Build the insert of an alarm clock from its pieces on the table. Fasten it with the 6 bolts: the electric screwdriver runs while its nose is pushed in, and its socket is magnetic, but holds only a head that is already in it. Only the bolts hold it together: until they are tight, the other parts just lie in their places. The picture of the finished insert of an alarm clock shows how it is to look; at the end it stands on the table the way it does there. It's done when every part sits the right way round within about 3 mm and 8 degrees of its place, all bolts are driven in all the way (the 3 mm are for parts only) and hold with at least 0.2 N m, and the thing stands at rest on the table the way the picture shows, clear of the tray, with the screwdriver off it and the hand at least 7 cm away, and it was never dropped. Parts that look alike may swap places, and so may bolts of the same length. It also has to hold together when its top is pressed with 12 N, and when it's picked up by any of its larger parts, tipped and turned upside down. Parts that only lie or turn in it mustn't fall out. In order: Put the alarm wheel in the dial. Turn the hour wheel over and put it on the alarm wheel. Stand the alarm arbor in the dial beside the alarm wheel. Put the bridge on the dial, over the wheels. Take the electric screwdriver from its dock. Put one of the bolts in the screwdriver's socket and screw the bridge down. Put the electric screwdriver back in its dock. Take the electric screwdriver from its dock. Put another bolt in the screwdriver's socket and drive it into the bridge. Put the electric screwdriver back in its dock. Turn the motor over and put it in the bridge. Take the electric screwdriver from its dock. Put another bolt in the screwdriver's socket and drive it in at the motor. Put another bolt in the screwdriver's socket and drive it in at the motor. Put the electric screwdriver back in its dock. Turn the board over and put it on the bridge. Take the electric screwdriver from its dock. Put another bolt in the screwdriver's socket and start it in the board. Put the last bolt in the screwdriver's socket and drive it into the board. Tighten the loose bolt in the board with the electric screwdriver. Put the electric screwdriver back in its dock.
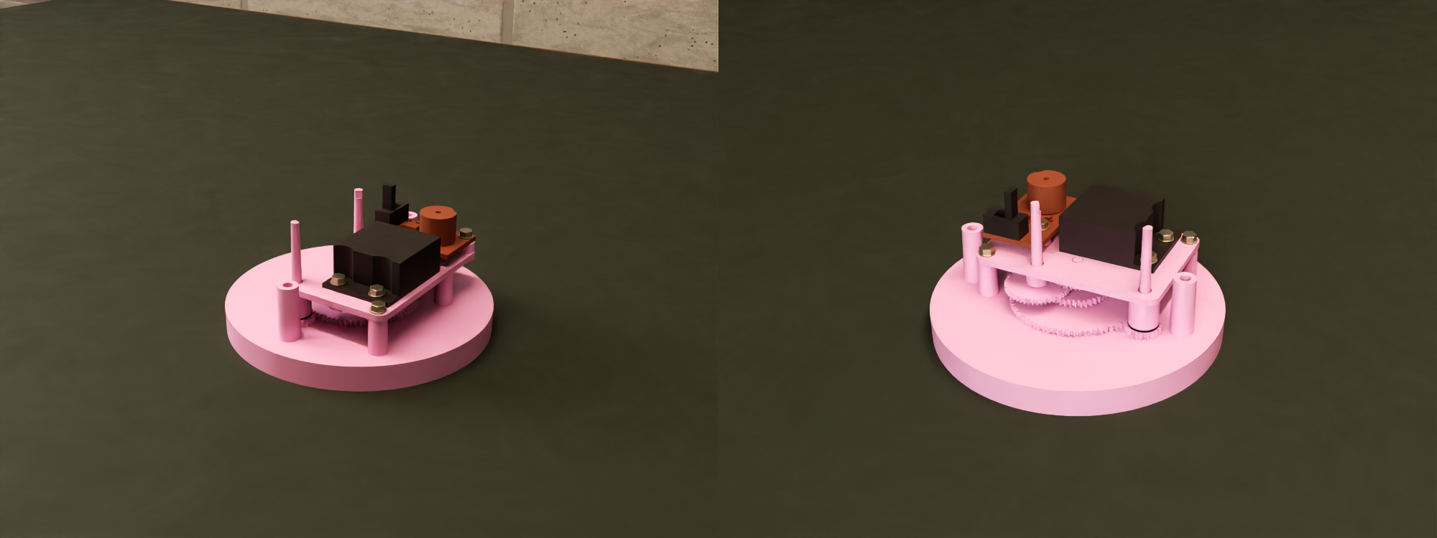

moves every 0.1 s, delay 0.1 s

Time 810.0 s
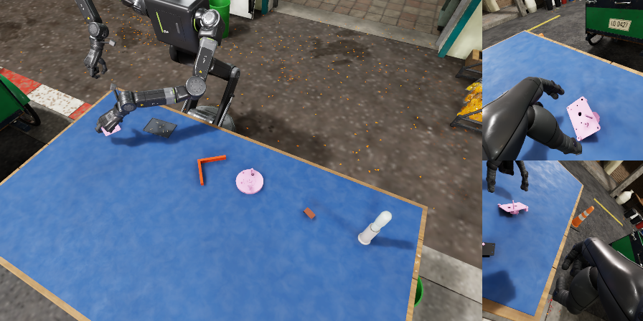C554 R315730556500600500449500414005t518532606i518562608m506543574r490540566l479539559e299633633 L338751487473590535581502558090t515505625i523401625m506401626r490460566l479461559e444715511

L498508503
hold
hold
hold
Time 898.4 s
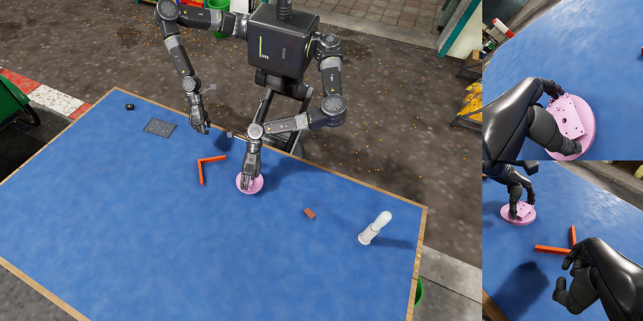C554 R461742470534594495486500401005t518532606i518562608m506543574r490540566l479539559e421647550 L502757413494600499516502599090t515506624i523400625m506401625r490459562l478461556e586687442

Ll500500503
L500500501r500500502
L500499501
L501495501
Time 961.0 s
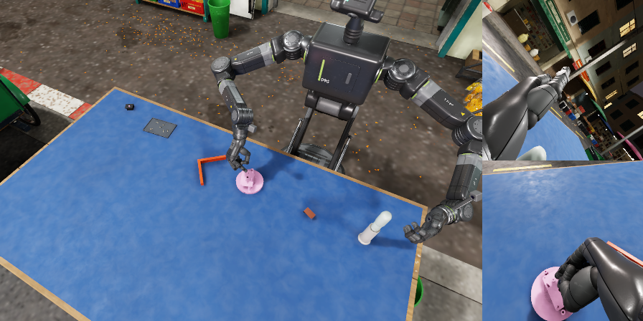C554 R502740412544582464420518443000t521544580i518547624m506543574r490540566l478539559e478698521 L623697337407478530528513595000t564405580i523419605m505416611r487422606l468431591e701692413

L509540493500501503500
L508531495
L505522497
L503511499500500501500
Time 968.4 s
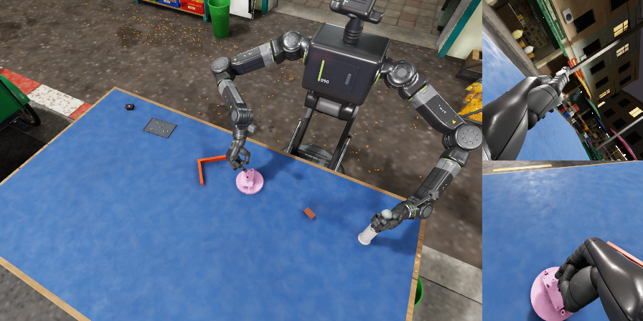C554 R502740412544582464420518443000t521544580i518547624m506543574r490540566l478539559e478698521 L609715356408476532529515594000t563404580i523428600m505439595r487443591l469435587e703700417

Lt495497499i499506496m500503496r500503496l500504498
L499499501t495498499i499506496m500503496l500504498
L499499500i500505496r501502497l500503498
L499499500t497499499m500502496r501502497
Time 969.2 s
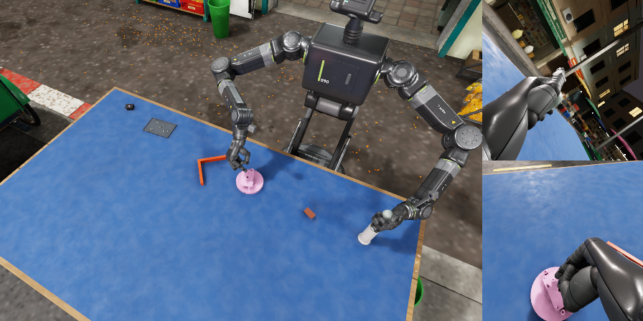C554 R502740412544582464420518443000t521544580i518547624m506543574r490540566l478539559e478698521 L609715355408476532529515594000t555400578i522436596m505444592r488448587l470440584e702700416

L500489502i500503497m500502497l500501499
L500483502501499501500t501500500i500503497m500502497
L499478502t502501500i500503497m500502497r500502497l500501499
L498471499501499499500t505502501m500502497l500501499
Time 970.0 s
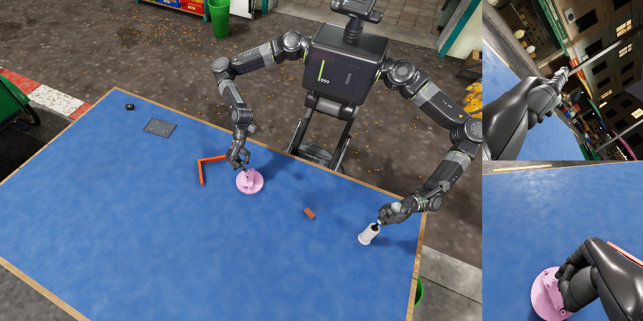C554 R502740412544582464420518443000t521544580i518547624m506543574r490540566l478539559e478698521 L607694353408477531529512595000t562403579i522441592m505449587r488453583l469442581e707691417

L496461500500499498500m500502497r500501497l500501499
L497468500t501501501m500502496r500501497
L498478500t502501501i500502497r500501497
L499488500i500502497m500502496r500501497l500501499
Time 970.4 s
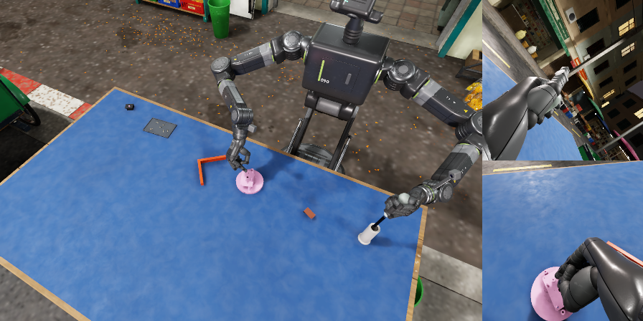C554 R502740412544582464420518443000t521544580i518547624m506543574r490540566l478539559e478698521 L606682352407478530528512595000t564404580i522443590m505452586r488454582l469443580e709687417

Li500502497r500501497
Li500502497r500501497
L500498502i500502497m500502496r500501497l501501499
L500498502500500499500i500502497r500501497
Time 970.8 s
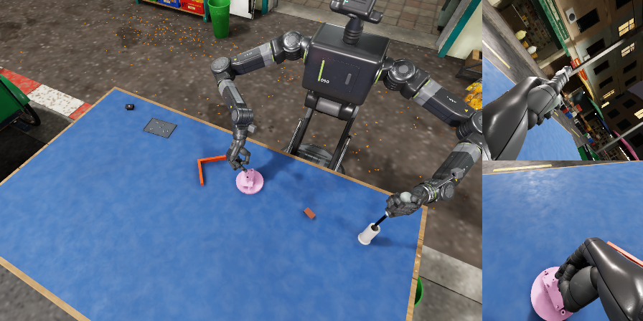C554 R502740412544582464420518443000t521544580i518547624m506543574r490540566l478539559e478698521 L606681352407478530528512595000t567405580i522445590m505453585r489456581l470444580e709687417

Li500502497r500501497
Li500502497r500501497l500501499
Lm500501496
Li499502497r500501497l500501499
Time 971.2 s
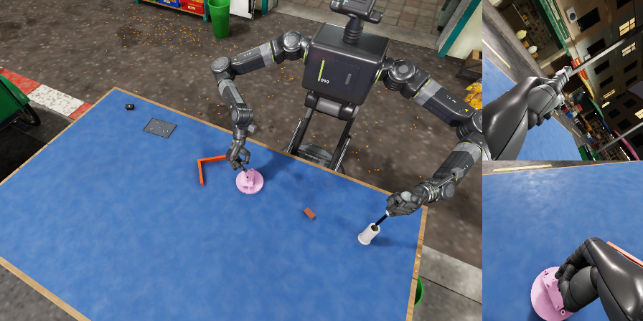C554 R502740412544582464420518443000t521544580i518547624m506543574r490540566l478539559e478698521 L606681352407479530528511595000t567405580i523446589m505454584r489457580l470445579e709686417

Lm500501496l500501499
Li499502497m500501496r500501497
Lm500501496l500501499
Lm500501496r500501497
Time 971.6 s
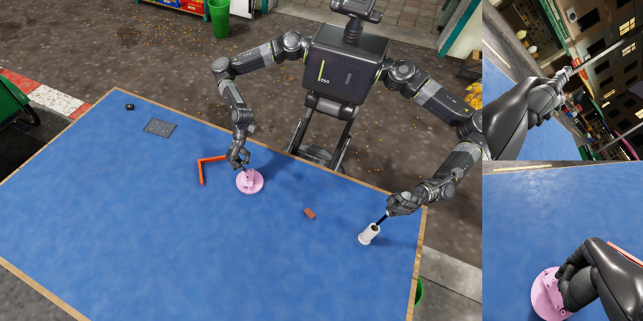C554 R502740412544582464420518443000t521544580i518547624m506543574r490540566l478539559e478698521 L606681352407479530528511595000t567405580i522447589m505455583r489458579l470446578e709686417

Li500502496m500501496r500501497l500501499
Lm500501496
Lr500501497l500501499
Li500502496m500501496
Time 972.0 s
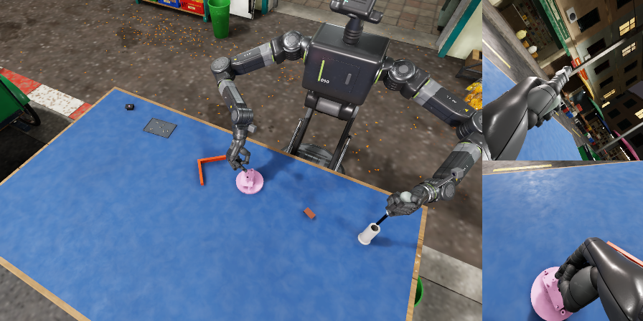C554 R502740412544582464420518443000t521544580i518547624m506543574r490540566l478539559e478698521 L606681352407479530528511595000t567405580i522448589m505456583r489459579l470447578e709686417

Lr500501497
Ll500501499
Li500502496m500501496r500501496
hold
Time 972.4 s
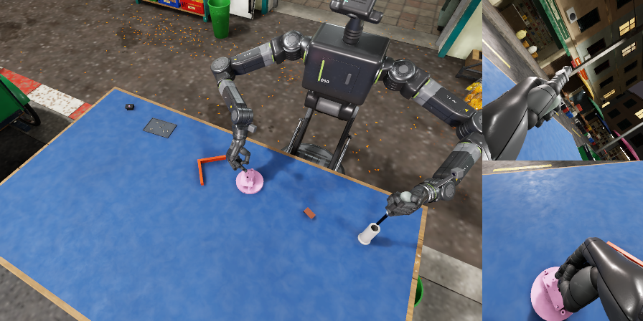C554 R502740412544582464420518443000t521544580i518547624m506543574r490540566l478539559e478698521 L606681352407479530528511595000t567405580i522448588m505457583r489460578l470448577e709686417

hold
Li500502496m500501495l500501499
hold
hold
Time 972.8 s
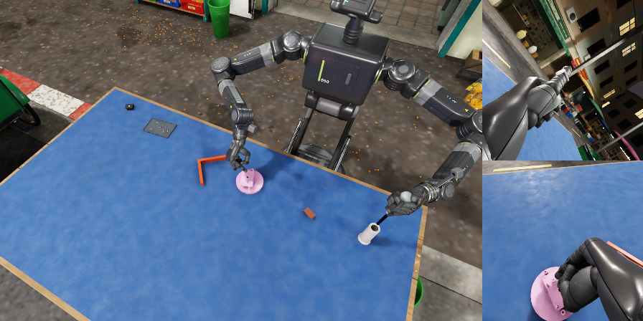C554 R502740412544582464420518443000t521544580i518547624m506543574r490540566l478539559e478698521 L606681352407479530528511595000t567405580i522449588m505457582r489460578l470449577e709686417

hold
Li500502496l501501499
hold
hold
Lm500501495r500501496
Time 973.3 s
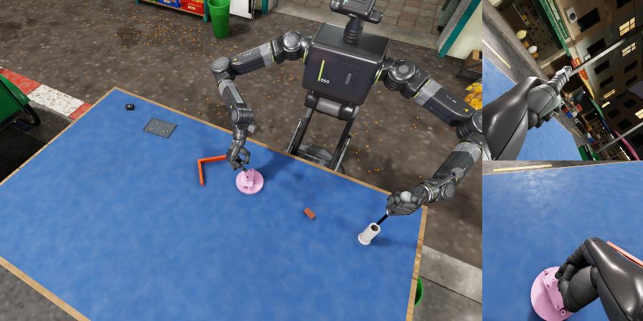C554 R502740412544582464420518443000t521544580i518547624m506543574r490540566l478539559e478698521 L606681352407479530528511595000t567405580i522450588m505458582r489461577l471449577e709686417

hold
Li500502496
hold
hold
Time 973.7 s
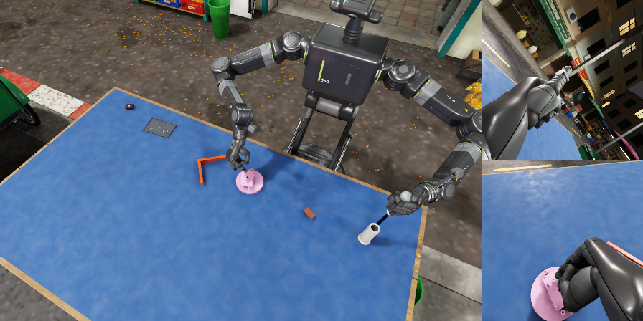C554 R502740412544582464420518443000t521544580i518547624m506543574r490540566l478539559e478698521 L606681352407479530528511595000t567405580i522450588m505458581r489461577l471450577e709686417

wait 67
B500496500
B500489500
B500481501
Ll500501499 B500472501
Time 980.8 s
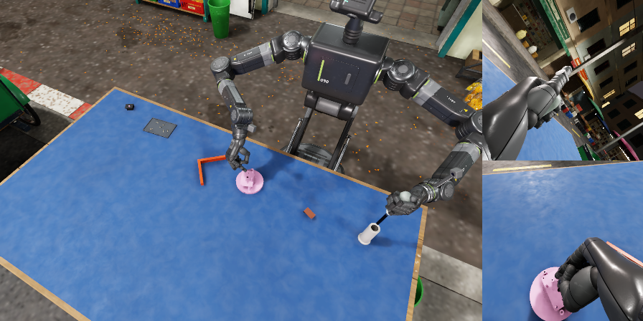C554 R500740413544582465420518443000t521544580i518547624m506543574r490540566l478539559e474698523 L604681353407478530528511595000t567405580i522450588m505458581r489461577l471450577e705686419

B500464500
B500457500
Li500502496l500501498 B500452501
B501445501
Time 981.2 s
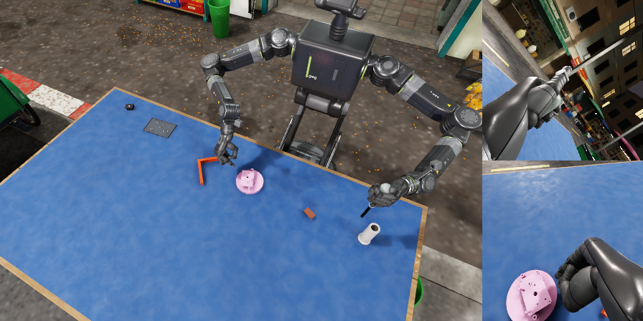C554 R484740422544582464420518443000t521544580i518547624m506543574r490540566l478539559e458698532 L589681362407479530528511595000t567405580i522450588m505459581r489462577l471450577e689686428

B501441501
Lm500501495r500500496 B500438501
B500435501
B500432502
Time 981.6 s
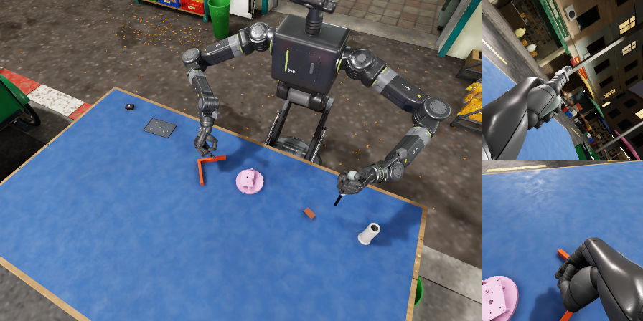C554 R461740434545582465420518442000t521544580i518547624m506543574r490540566l478539559e434698544 L566681374407479530528511595000t567405580i522451588m505459581r489462576l471451576e665686442

Lr500500496 B500432502
Li500502496 B500431501
B500433501
B500436501
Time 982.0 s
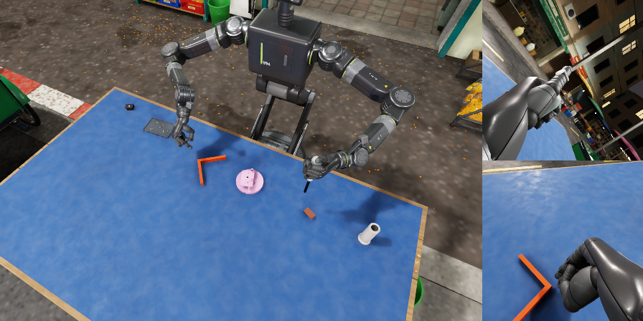C554 R435740448545582465421518442000t521544580i518547624m506543574r490540566l478539559e407698558 L540681389407479529527511596000t567405580i522451588m505459581r489462576l471451576e639686456

Ll500501499 B501438501
B501444501
B500449501
B500454501
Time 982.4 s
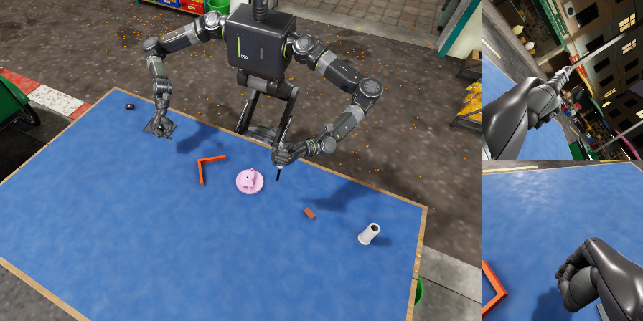C554 R411740460545582465421518442000t521544580i518547624m506543574r490540566l478539559e384698569 L516681401407479529527511596000t567405580i522451587m505459581r489462576l471451576e616686468

B500461501
B500468501
Li500502496 B500476500
B500484500
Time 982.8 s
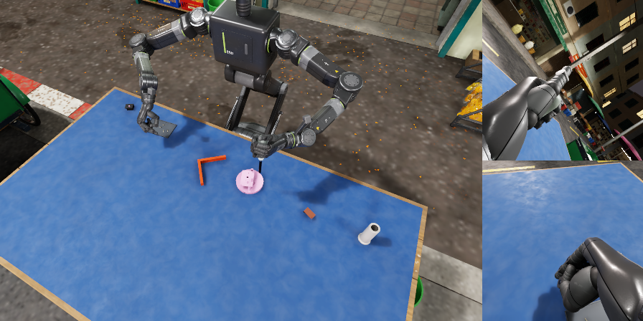C554 R397740467545582465421518441000t521544580i518547624m506543574r490540566l478539559e371698576 L502681409407479528527511596000t567405580i522451587m505459581r489462576l471451576e603686476

Lr500500496 B500493500
hold
hold
Lm500500495
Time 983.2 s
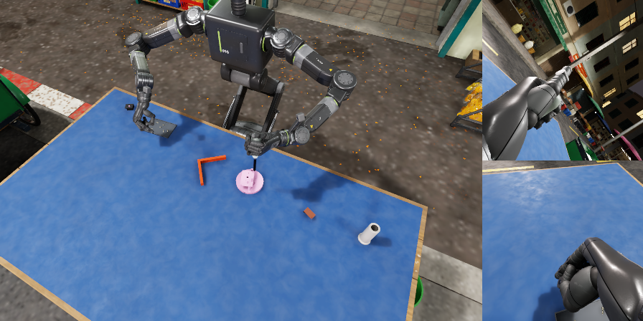C554 R395740468545582465421518441000t521544580i518547624m506543574r490540566l478539559e370698576 L500681410407479528527511596000t567405580i522451587m505459581r489462576l471451576e602686476

hold
hold
hold
hold
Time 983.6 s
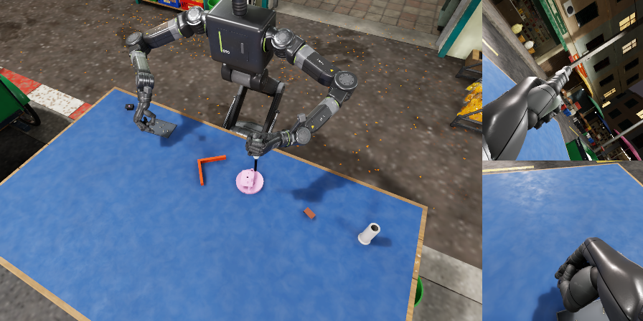C554 R395740468545582465421518441000t521544580i518547624m506543574r490540566l478539559e370698576 L500681410407479529527511596000t567405580i522451587m505460581r489462576l471451576e602686476

hold
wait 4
Rt499501506i498508502
Rt498494527i498520504
Rt495470542i497540503
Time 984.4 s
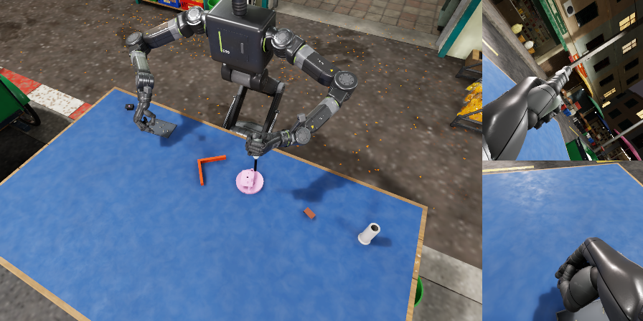C554 R395740468545582465421518441000t520544589i516554626m506543574r490540566l478539559e370698576 L500681410407479529527511596000t567405580i522451587m505460581r489462576l471451576e602686476

Rt495452536i498550499
Rt496451516i499537496l501500500
Rt499472502
Rt500488498i501510497
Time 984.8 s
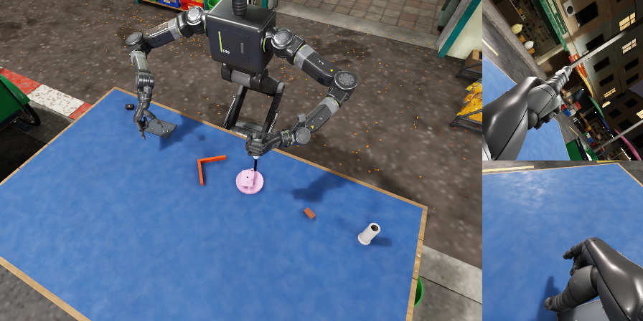C554 R395740468545582465421518441063t515493624i515597626m506543574r490540566l479539559e370698576 L500681410407479529527511596000t567405580i522451587m505460581r489462576l471451576e602686476

Rt500495499
hold
hold
hold
hold
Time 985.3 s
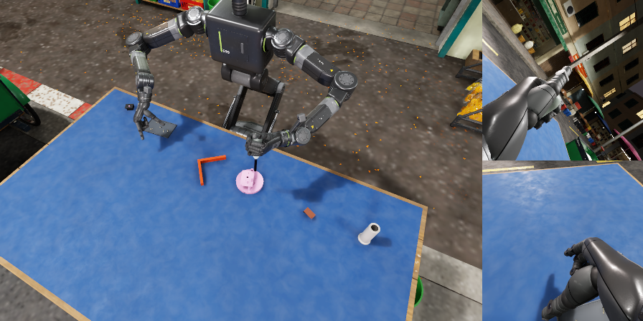C554 R395740468545582465421518441070t515488623i516603625m506543574r490540566l479539559e370698576 L500681410407479529527511596000t567405580i522451587m505460581r489462576l471451576e602686476

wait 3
Rt500507501i500497500
R500499502500498500500t500512501i500492500
R500500502499494501500t500514500i499489500
R500500503498490501500t500512496
R500502504498487501500t500512489i500491490
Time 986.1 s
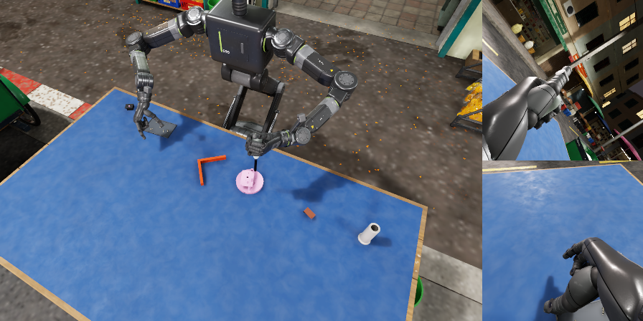C554 R395740468546582467424517437051t515501624i515592626m506543574r490540566l479539559e370698578 L500681410407479529527511596000t567405580i522451587m505460581r489462576l471451576e602686476

R500502505498484501500t501512484i501488483
R500503505498482502500t500510487i501489484
R500502505498482502500t501511492i501491491
R500502505497482502500t501510497i501490498
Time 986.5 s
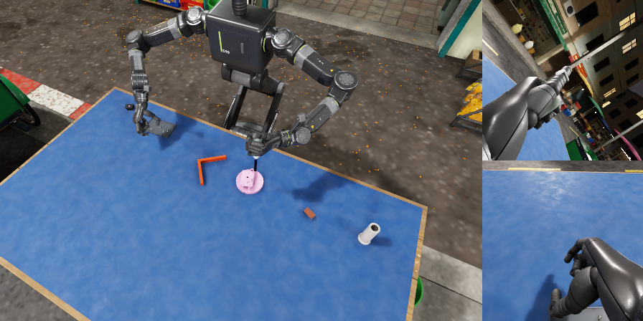C554 R395742470551583476441514420029t516516608i516577609m506543574r490540566l479539559e369697580 L500681410407479529527511596000t567405580i522451587m505460581r489462576l471451576e602686476

R500502504497481502500t501512499i501490500
R501503504497481502500i502489500
R501503504498481502500i501494500
R501502504498481502500t501503500i501495500
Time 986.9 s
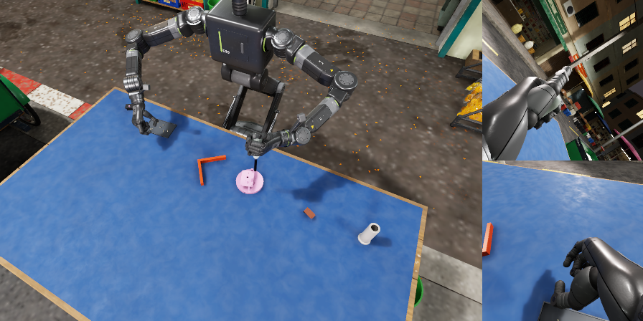C554 R396743472554584487464509407010t517529607i518565608m506543574r490540566l479539559e369697579 L500681410407479529527511596000t567405580i522451587m505460581r489462576l471451576e602686476

R501502504497481502500t500498500i500497499
R501502504497481502500t500502497i501491496m500500498r500500498l500500499
R501503505497481502500t501511494i503486492m500500497r500500497l500500497e502503490
R501502504497481502500t502514493i503486492m500500497l501500497
